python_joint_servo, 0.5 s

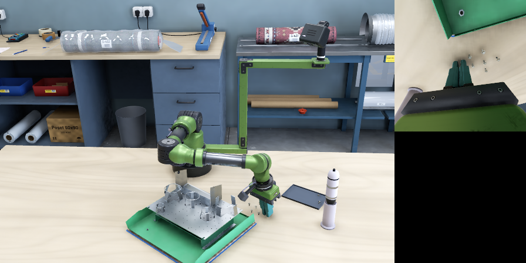R joints 11 85 88 97 -104 95 -84, 319 310 18, -16 15 -98, -64 -77 -1, 6. Camera 1553 246 907, -90 -13 -42, -12 99 -4
arm.servo_j([0.186, 1.485, 1.538, 1.701, -1.817, 1.666, -1.458])
arm.gripper.move(0.006)

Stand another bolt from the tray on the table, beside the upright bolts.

arm.servo_j([0.187, 1.485, 1.538, 1.704, -1.817, 1.666, -1.455])
arm.gripper.move(0.021)
